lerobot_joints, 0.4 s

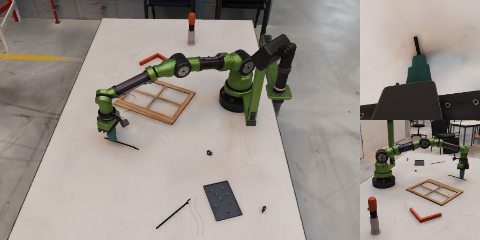R joints -29 70 -8 36 -18 88 19, 539 276 18, 0 0 -100, -35 -94 0, 0. Camera 219 1229 1043, 3 -72 -69, -100 -4 -1
{"j1.pos": -29.4, "j2.pos": 70.3, "j3.pos": -8.1, "j4.pos": 36.0, "j5.pos": -17.8, "j6.pos": 88.4, "j7.pos": 19.1, "grip.pos": 0}

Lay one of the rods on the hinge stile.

{"j1.pos": -29.8, "j2.pos": 72.4, "j3.pos": -8.5, "j4.pos": 31.8, "j5.pos": -18.6, "j6.pos": 90.9, "j7.pos": 18.9, "grip.pos": 0}
